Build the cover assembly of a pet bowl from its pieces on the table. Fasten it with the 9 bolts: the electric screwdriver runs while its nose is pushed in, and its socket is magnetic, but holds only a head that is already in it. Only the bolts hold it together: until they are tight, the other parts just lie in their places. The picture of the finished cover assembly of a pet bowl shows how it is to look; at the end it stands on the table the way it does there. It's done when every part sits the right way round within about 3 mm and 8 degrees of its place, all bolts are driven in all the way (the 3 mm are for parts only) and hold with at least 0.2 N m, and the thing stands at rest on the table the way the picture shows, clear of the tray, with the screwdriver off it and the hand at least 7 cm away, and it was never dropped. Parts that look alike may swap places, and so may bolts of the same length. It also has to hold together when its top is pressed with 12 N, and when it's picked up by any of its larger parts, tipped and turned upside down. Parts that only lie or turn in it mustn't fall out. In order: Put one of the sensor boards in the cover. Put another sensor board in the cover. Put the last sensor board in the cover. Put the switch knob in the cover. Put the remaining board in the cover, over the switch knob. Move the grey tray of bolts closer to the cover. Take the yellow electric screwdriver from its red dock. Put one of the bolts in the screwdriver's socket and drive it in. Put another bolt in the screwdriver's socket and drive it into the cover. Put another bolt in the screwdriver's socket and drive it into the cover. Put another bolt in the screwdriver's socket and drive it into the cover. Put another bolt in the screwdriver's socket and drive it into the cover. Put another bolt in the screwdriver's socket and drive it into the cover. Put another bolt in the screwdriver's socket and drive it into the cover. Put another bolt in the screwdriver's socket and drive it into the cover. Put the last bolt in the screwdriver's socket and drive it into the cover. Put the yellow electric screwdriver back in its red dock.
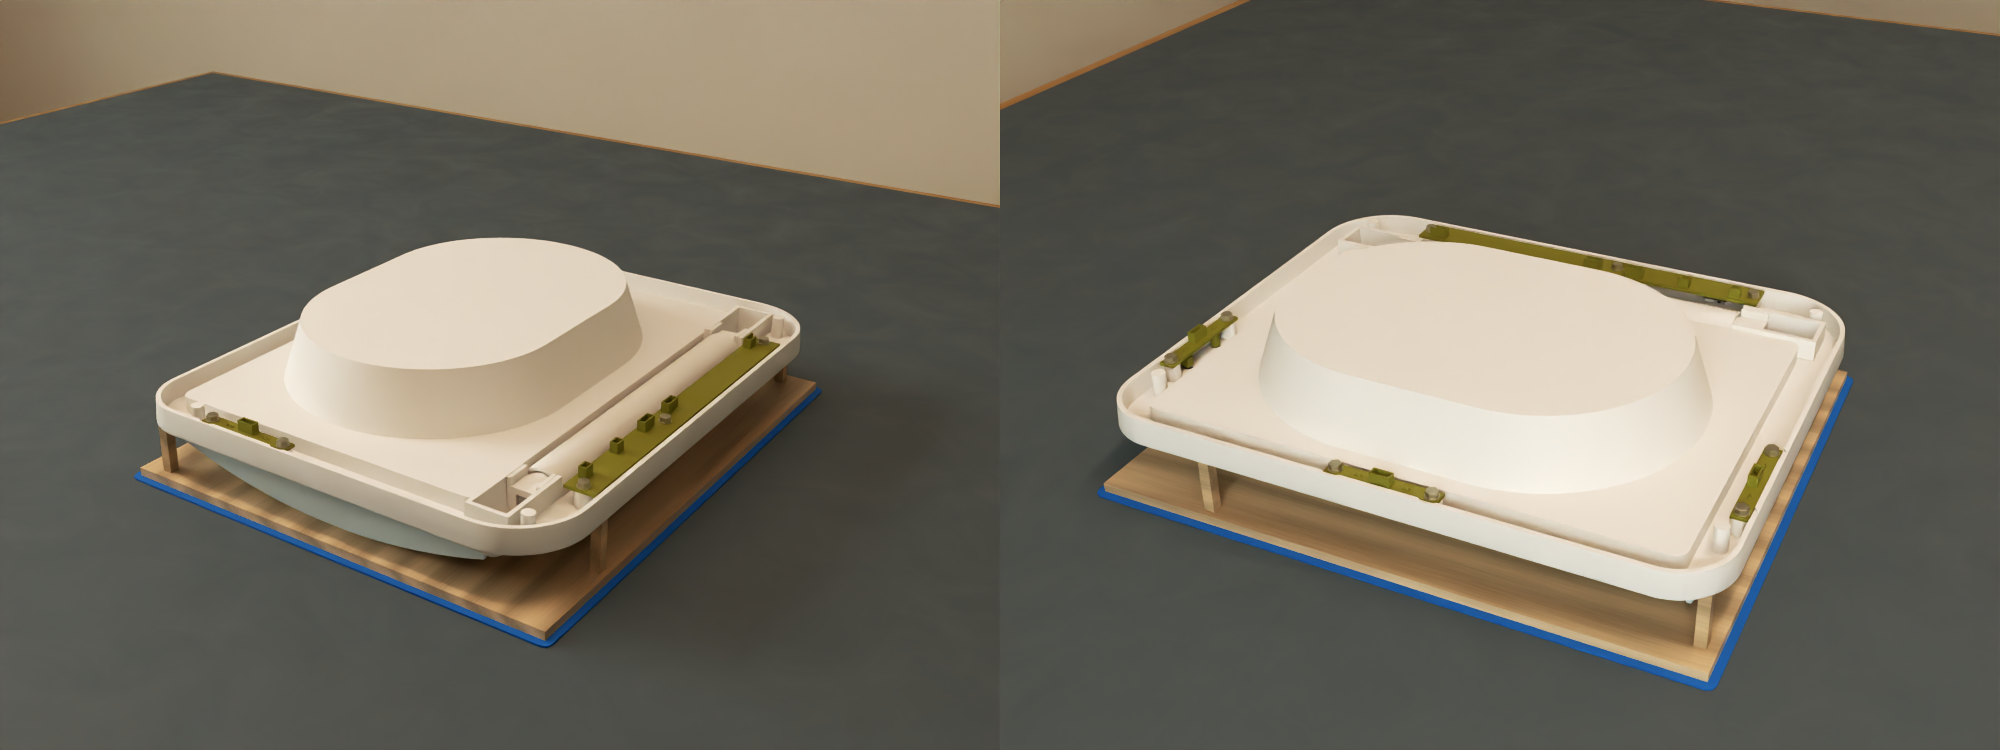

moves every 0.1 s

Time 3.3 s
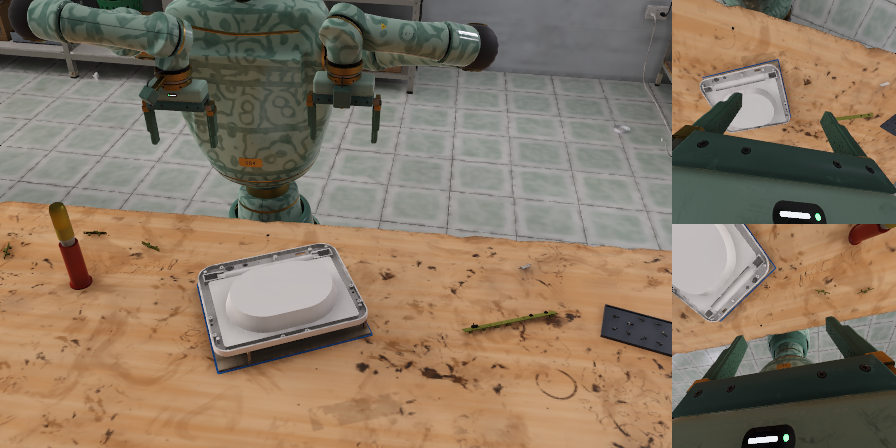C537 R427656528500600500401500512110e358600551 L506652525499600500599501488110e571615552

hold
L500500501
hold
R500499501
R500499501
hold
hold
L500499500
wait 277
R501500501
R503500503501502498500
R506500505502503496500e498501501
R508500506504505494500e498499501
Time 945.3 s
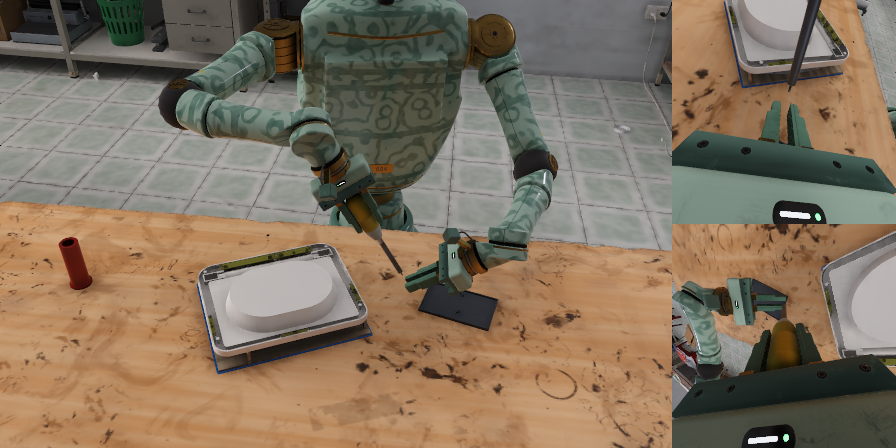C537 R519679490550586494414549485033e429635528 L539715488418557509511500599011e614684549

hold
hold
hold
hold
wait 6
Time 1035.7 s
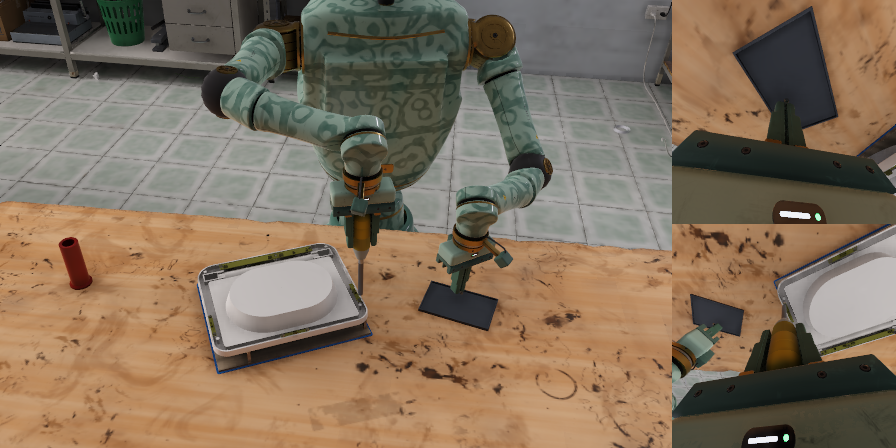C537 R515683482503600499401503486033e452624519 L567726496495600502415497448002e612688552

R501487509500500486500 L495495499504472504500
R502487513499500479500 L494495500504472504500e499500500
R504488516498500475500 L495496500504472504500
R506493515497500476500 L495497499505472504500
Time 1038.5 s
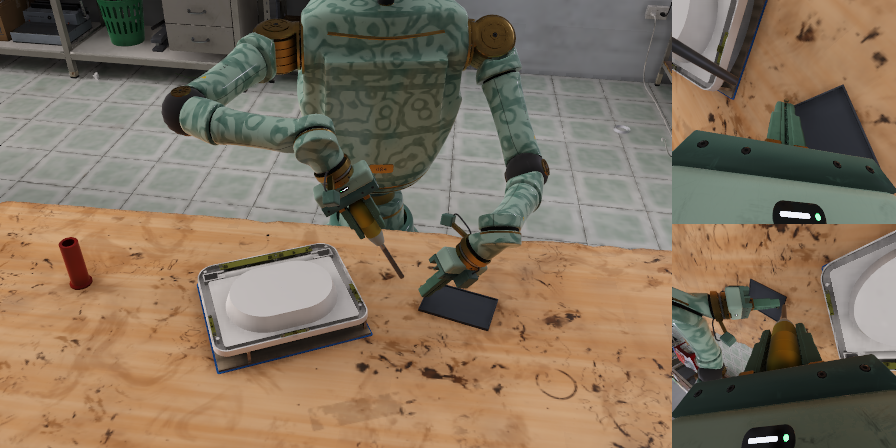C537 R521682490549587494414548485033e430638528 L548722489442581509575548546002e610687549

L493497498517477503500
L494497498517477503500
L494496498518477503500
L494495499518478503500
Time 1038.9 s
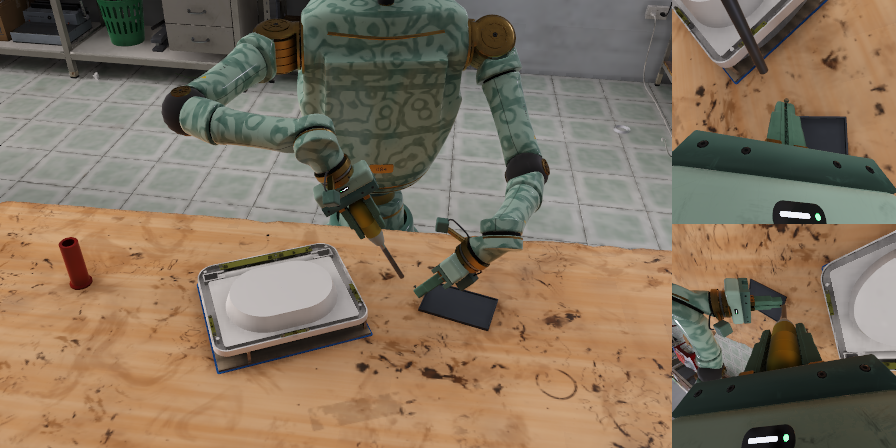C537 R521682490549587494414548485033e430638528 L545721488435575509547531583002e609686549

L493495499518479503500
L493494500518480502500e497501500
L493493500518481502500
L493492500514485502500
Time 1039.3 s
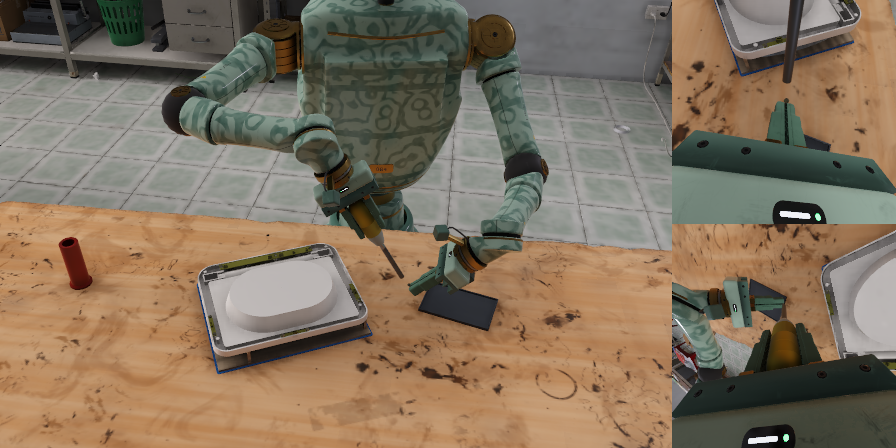C537 R521682490549587494414548485033e430638528 L542718488430570509519507598002e609686549

L494491500509490502500
L495492501505494501500
L497494501
L499495501
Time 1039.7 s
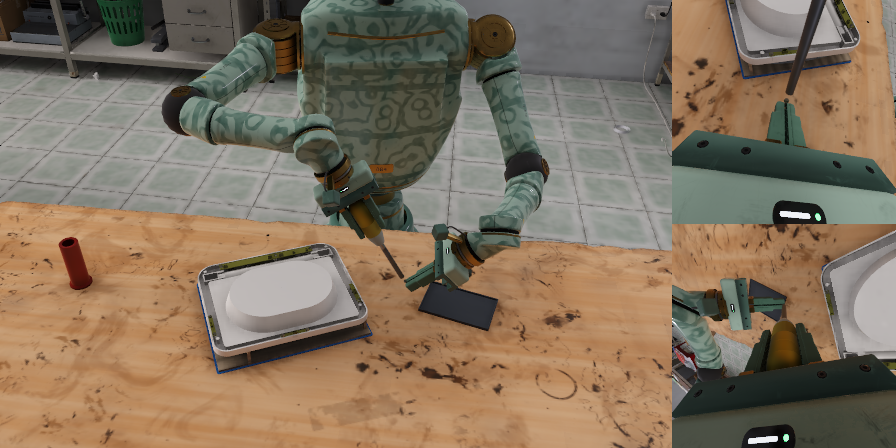C537 R521682490549587494414548485033e430638528 L540716488428569508511500599002e609686549

hold
hold
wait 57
R501500501
R503500500
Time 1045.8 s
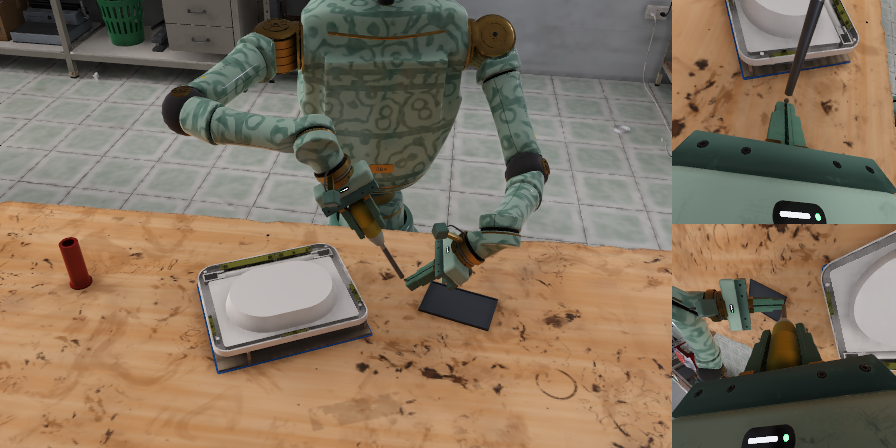C537 R521682490549587494414548485033e430638528 L540715488428569508512501599002e609686549

R503500500
R501500501
R500500501500500499500
R501500500
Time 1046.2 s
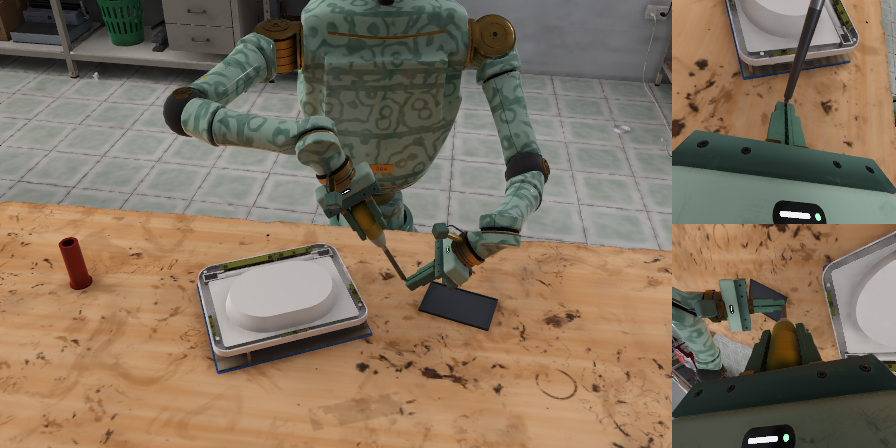C537 R522683490549587494414548485033e430638527 L540715488428569508512501599002e609686549

hold
R501500501
R501501501
R502501501
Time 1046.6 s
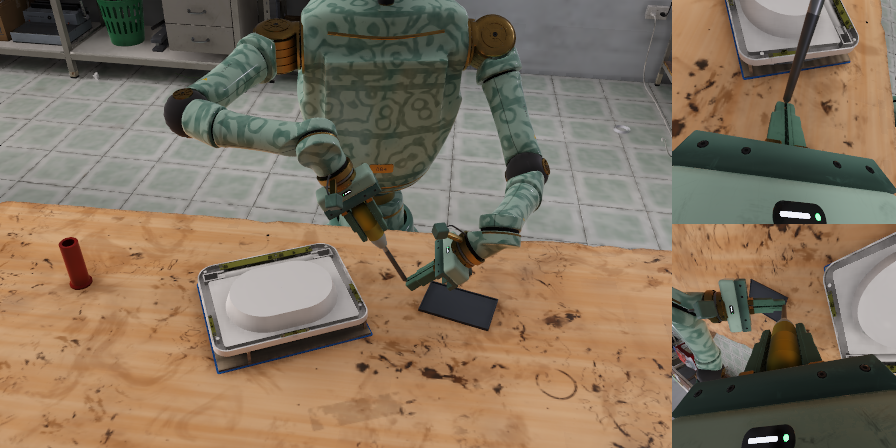C537 R522684490550586494414549485033e431639527 L540715488428569508511501599002e609686549

R502502501
R502503501
R502503500
R502503500
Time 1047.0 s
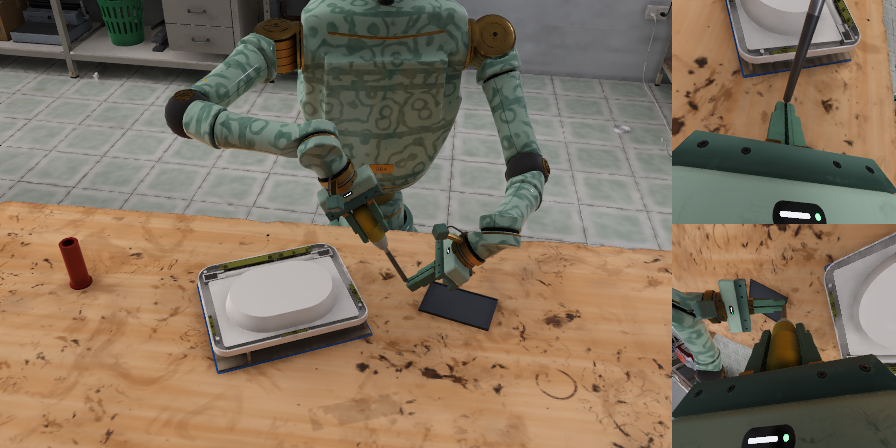C537 R522684490550586494414549485033e431639527 L540716488429570508511500599002e609686549

R503503501
R502503501
R502503501
hold
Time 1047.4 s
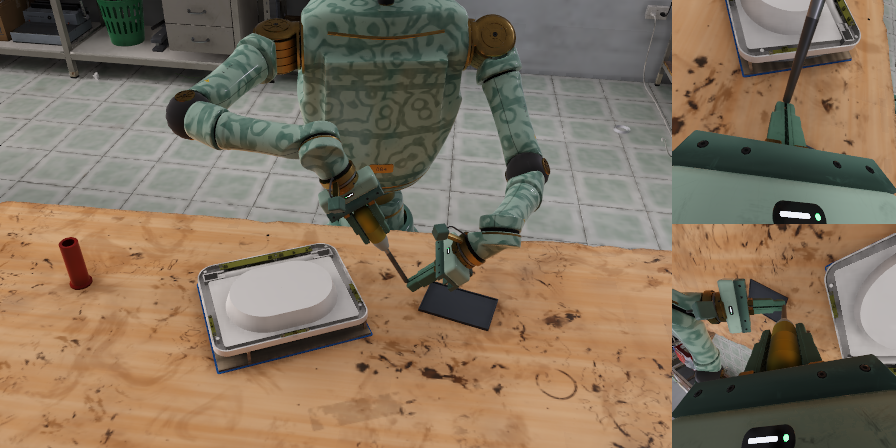C537 R523685490550587494414548485033e432640527 L541716488429570508511500599002e610686549

hold
R501502500
hold
hold
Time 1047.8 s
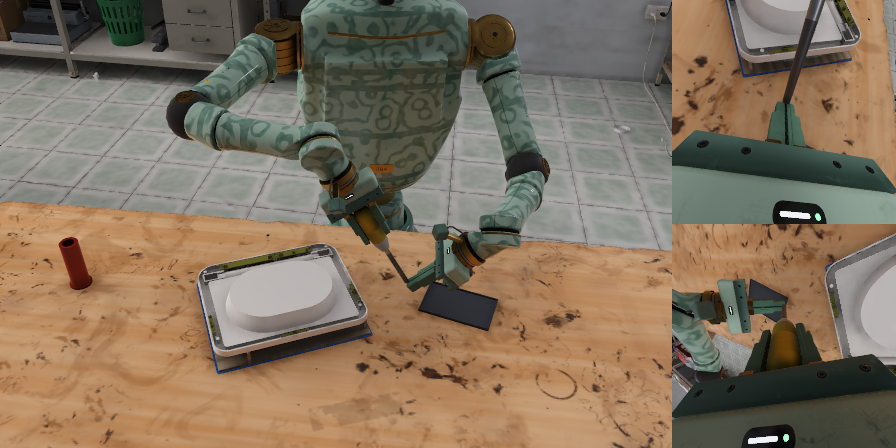C537 R523685490550586494414549485033e432640527 L541716488429570508511500599002e609686549

R500500500
R500499500
R499499501
R499499501
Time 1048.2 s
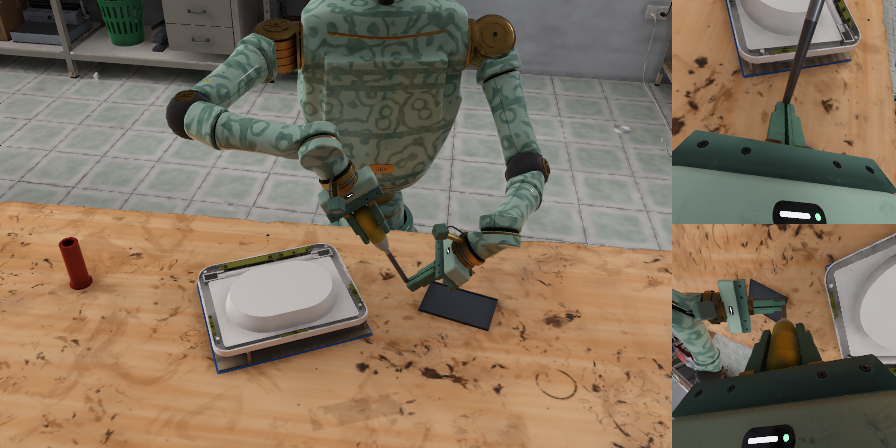C537 R523685490550586494414549485033e431639527 L540716488429570508511500599002e609686549

hold
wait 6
R500499500
hold
R499498500 L499498501500500500514
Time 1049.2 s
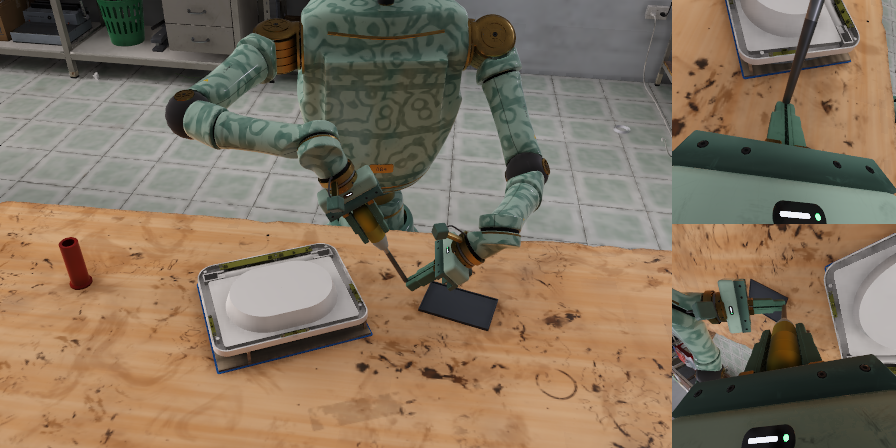C537 R523684490550586494414549485033e431639527 L540715488428569508511501599002e609686549

R499498501 L499499501500500500509
hold
hold
hold
hold
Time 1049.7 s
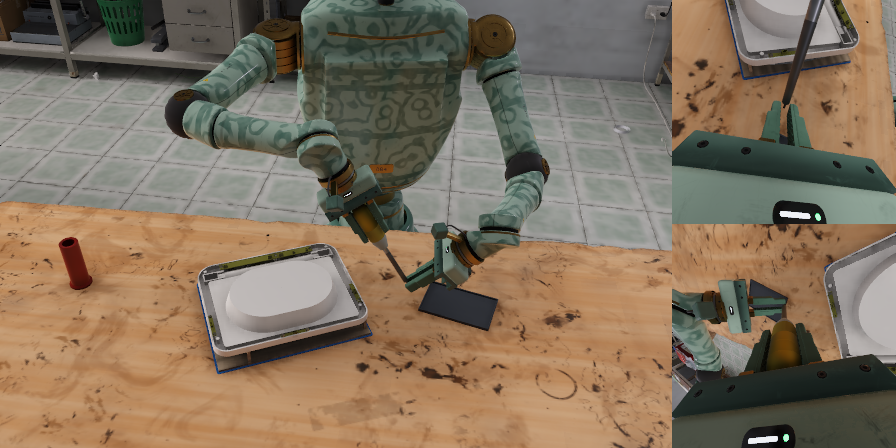C537 R522684490550586494414549485033e431639527 L540715488428569508511500599011e609686549

R500498501
hold
R499497501
R498496501
R498494501
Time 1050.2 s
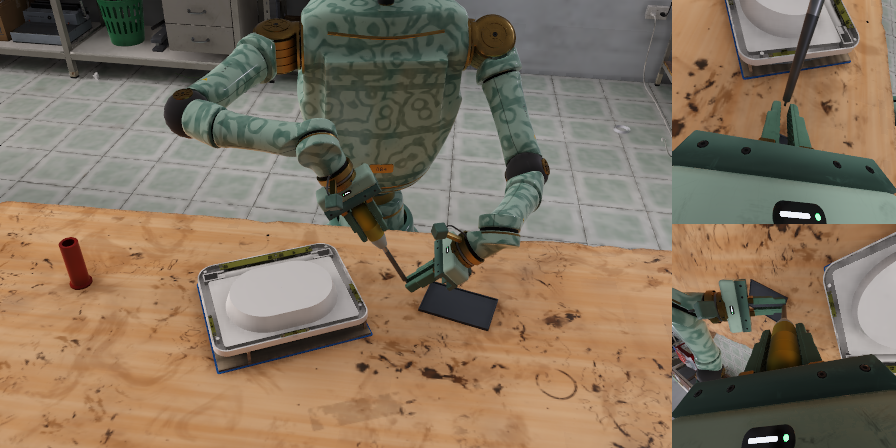C537 R522683490550586494414549485033e431639527 L540715488428569508511500599011e609686549

R497493502
R496492502
R496491501
R496491501
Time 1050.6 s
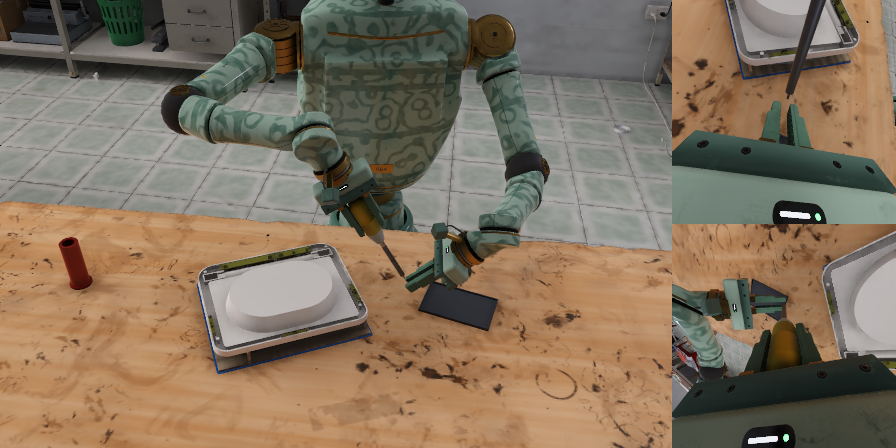C537 R520680490550586494414549485033e429637528 L540715488428569508511500599011e609686549

R497493501
R498495501
hold
hold
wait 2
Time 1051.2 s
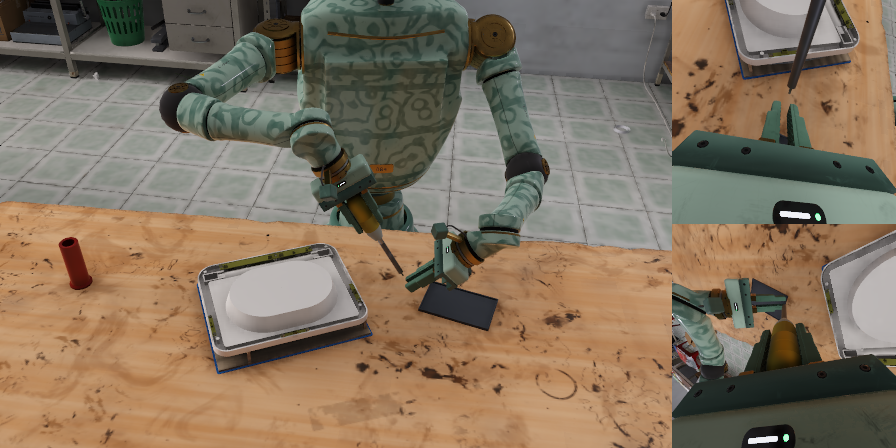C537 R520679490550586494414549485033e429636528 L540715488428569508511500599011e609686549

hold
hold
hold
hold
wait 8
